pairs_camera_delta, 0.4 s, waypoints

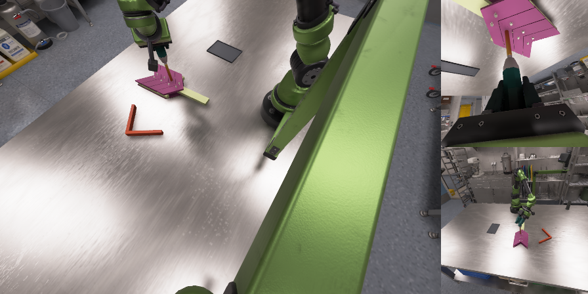R -207 -347 534, -16 -30 94, -97 22 -9, 35. Camera 1282, 0 -40 -92

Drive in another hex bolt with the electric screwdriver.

position x=+0 y=+2 z=+5 rotation rx=-0.5 ry=+0.2 rz=+0.0 grip=-33
